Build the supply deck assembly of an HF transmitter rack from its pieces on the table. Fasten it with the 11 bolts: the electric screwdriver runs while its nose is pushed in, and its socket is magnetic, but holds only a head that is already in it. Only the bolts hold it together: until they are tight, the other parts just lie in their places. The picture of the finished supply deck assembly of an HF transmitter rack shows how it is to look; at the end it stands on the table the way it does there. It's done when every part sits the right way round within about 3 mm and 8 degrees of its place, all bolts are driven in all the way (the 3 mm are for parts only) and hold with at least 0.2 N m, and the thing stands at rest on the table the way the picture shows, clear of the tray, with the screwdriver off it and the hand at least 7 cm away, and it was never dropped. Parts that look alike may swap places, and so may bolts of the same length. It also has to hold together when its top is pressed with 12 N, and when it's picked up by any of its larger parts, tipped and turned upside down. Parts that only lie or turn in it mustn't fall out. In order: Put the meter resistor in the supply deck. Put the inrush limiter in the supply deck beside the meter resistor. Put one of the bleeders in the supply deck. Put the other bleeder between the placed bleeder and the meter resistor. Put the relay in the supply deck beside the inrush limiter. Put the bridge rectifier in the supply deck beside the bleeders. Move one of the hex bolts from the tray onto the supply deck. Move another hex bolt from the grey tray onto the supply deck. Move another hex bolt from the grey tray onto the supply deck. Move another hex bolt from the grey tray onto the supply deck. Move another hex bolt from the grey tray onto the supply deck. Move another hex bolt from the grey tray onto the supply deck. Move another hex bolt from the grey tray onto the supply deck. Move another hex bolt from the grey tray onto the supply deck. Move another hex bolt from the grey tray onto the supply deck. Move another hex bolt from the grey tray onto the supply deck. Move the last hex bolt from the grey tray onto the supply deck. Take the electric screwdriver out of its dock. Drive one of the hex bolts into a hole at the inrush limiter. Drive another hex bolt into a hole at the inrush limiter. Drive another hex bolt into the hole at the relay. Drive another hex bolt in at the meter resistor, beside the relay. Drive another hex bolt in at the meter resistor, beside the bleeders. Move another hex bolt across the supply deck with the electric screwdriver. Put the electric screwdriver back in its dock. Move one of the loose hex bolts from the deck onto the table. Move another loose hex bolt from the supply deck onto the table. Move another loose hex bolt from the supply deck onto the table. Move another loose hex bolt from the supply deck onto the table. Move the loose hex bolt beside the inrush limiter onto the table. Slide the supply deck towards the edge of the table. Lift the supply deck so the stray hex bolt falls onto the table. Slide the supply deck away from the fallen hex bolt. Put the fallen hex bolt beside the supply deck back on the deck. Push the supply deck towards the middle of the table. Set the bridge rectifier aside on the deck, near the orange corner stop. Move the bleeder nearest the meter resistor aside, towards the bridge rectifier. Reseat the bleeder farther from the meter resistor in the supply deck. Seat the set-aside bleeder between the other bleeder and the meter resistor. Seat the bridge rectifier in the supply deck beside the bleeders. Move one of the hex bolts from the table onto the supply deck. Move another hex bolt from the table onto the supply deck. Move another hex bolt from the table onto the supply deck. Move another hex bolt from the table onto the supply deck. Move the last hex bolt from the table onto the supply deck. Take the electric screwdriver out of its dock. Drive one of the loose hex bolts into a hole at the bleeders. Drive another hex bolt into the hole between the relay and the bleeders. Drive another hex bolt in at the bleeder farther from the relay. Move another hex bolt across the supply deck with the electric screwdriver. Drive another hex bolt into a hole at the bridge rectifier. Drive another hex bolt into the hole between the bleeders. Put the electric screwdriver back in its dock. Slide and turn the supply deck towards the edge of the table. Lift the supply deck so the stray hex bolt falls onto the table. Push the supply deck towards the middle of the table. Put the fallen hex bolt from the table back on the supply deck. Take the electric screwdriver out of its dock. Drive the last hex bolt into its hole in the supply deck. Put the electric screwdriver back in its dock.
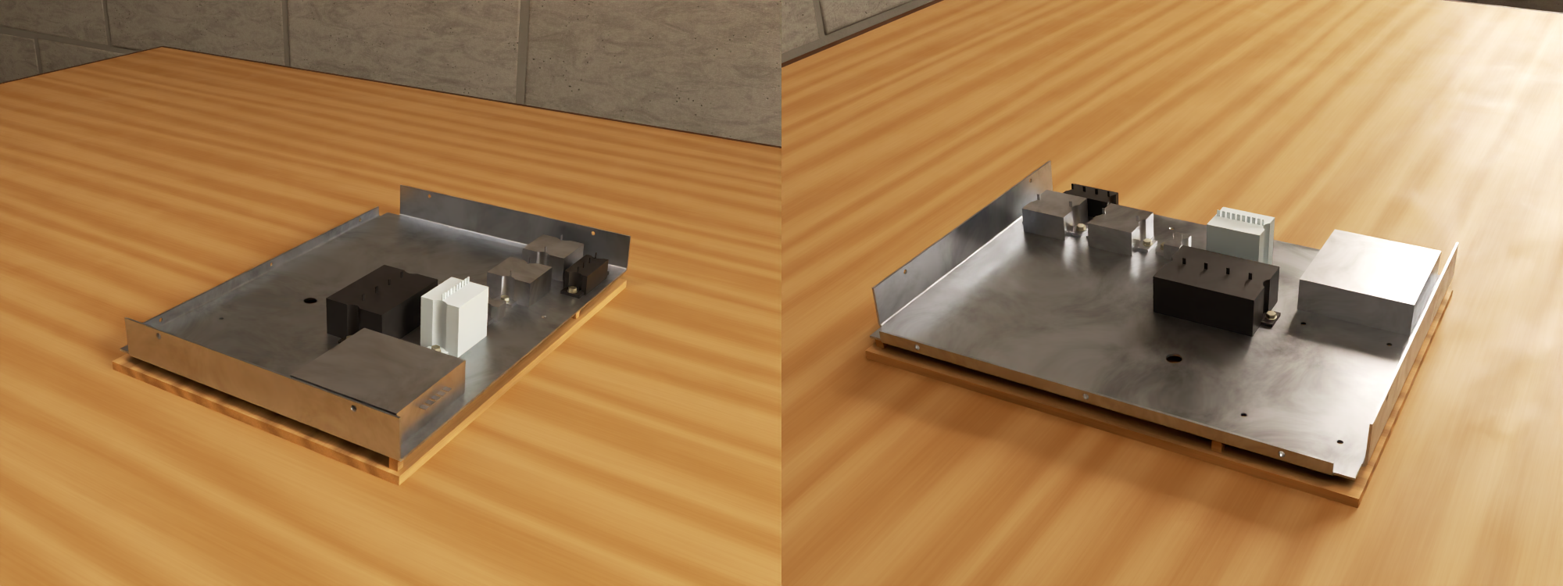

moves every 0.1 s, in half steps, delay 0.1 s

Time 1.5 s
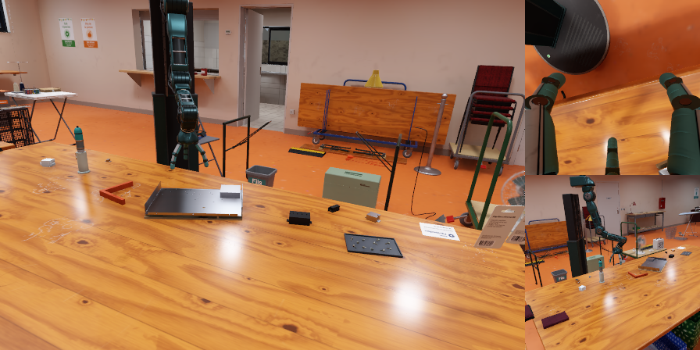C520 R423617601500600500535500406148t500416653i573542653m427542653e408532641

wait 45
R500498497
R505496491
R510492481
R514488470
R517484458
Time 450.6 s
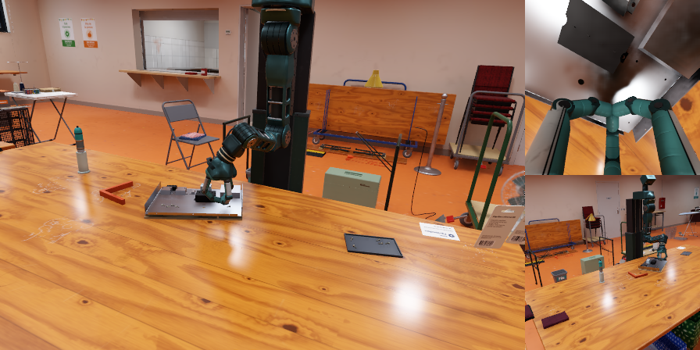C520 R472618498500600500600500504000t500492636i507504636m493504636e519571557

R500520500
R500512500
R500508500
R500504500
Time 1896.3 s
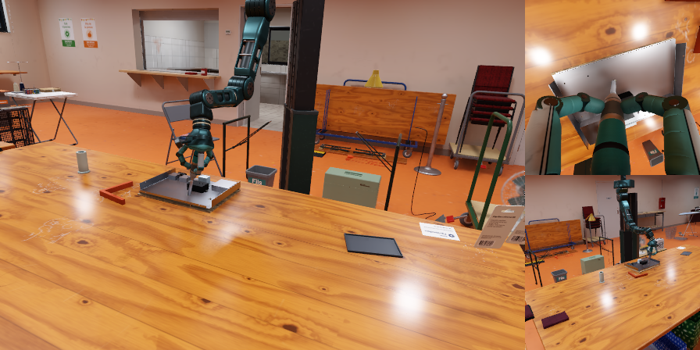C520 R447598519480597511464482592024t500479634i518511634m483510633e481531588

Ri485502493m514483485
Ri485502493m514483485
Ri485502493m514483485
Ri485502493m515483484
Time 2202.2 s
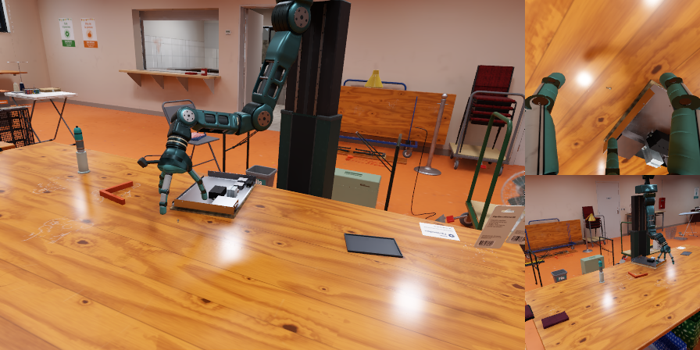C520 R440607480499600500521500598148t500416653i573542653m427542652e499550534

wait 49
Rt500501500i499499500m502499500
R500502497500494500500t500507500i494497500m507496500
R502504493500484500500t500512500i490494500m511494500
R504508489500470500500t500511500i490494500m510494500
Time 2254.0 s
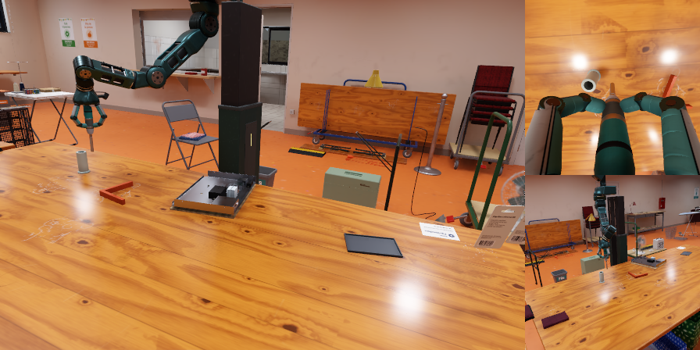C520 R331576576501600498559498419024t500480636i518510637m483510636e387526608

R560514528504432502500i477490481m522490482
R560514528503430503500i477490481m522490482
R558512532500430503500i477490481m522490483
R554508533498432501500i477490481m522490483
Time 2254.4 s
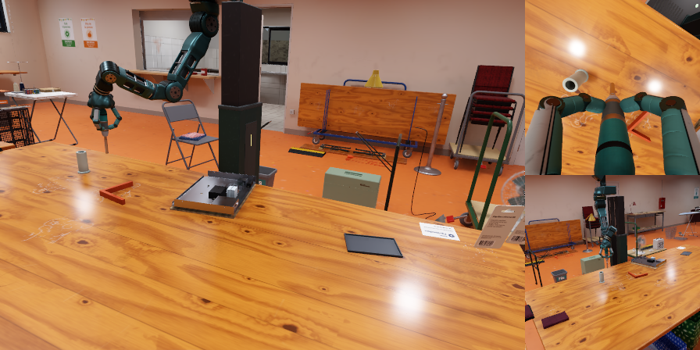C520 R343580582499600501591501458024t500480636i518510637m483510636e401541618

R550508532499432498500i477490481m522490482
R545506525502436499500i477490481m522490482
R534506519503444497500t500511493i477490481m522490482
R524504514503456497500i477490481m522490482
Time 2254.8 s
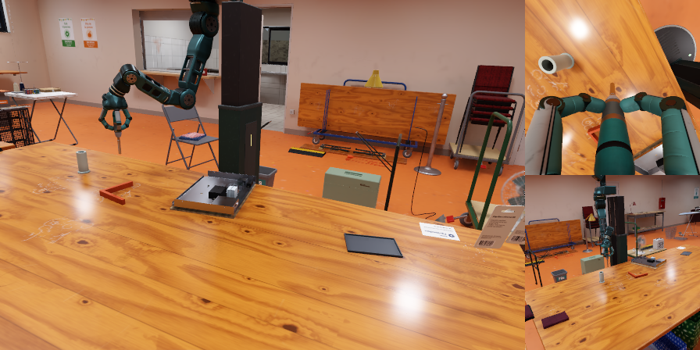C520 R354581588499600501600501505024t500480636i518510637m483510636e413550631

R513502510502470499500i477490481m522490482
R508500506500482500500i477490481m522490482
Ri477490481m522490482
Ri477490481m522490482
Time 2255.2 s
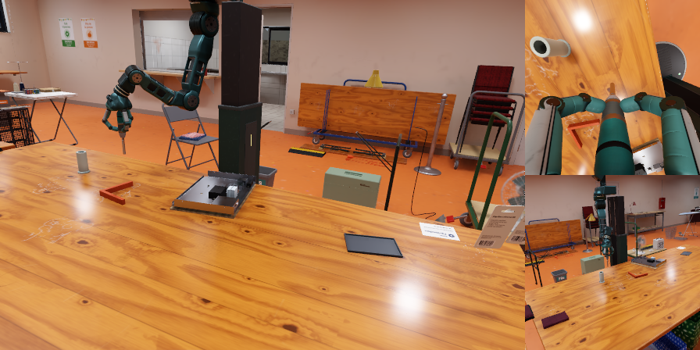C520 R356582590499600502597500525024t500480636i518510637m483510636e416552635

R500498500500500500500i477490481m522490482
Ri477490481m522490482
Ri477490481m522490482
Ri477490481m522490482
Ri477490480m522490482 B499500500
Ri477490480m522490482 B493500500
Ri477490480m522490482 B484500500
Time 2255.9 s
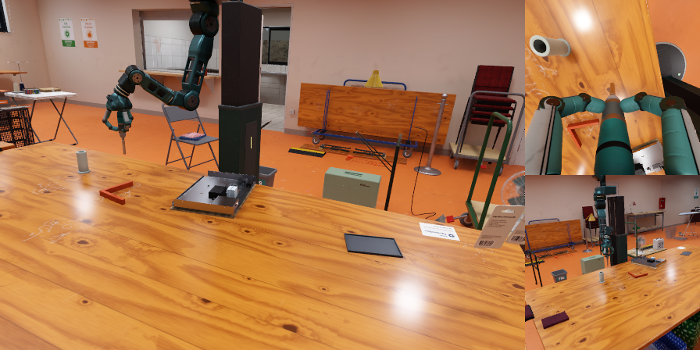C520 R356582590499600502597500525024t500480636i518510637m483510636e416552635

Ri477490480m522490482 B474500500
Ri477490480m522490482 B465500500
Ri477490480m522490482 B456500500
Ri477490480m522490482 B448500500
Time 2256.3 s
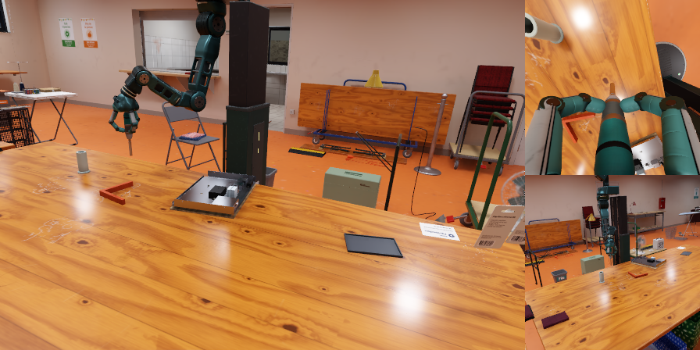C520 R367582585500600502597500525024t500480636i518510637m483510636e425552631

Ri477490480m522490482 B442500500
Ri477490480m522490482 B437500500
Ri477490480m522490482 B433500500
Ri477490480m522490482 B429500500
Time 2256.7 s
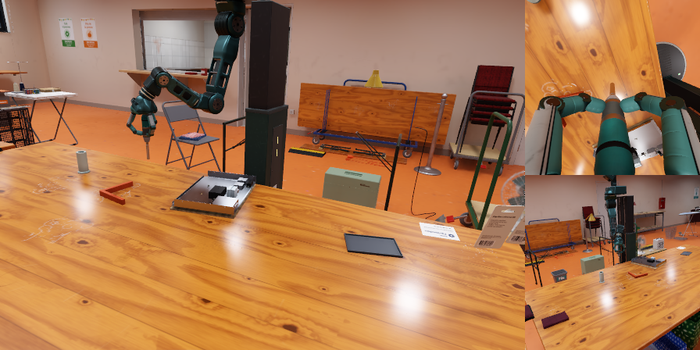C520 R390582574500600502597500525024t500480636i518510637m483510636e447552621

Ri477490480m522490482 B428500500
Ri477490480m522490482 B429500500
Ri477490480m522490482 B430500501
Ri477490480m522490482 B432500501
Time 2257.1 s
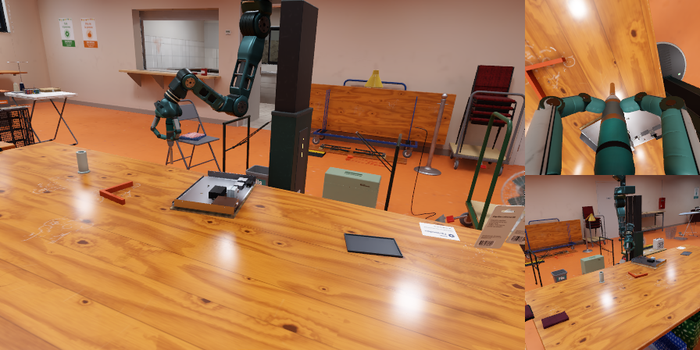C520 R418582562499600502597500525024t500480636i518510637m483510636e474552609

Ri477490480m523490482 B437500500
Ri477490480m523490482 B443500500
Ri477490480m523490481 B450500500
Ri477490480m523490481 B456500500
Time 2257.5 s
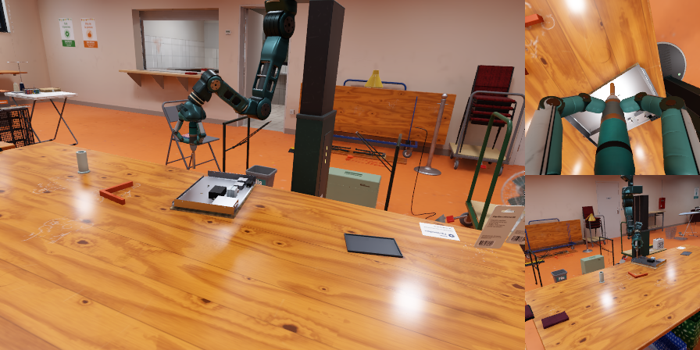C520 R441582551499600502597500525024t500480636i518510637m483510636e499552597

Ri477490480m523490481 B464500500
Ri477490480m523490481 B474500500
Ri477490480m523490481 B484500500
Ri477490480m523490482
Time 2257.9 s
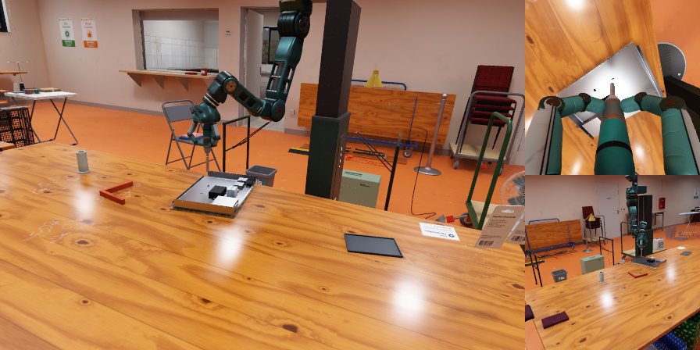C520 R454582545499600502597500525024t500480636i518510637m483510636e513552591

Ri477490480m523490482
Ri477490480m523490482
Ri477490480m523490482
Ri477490480m523490482
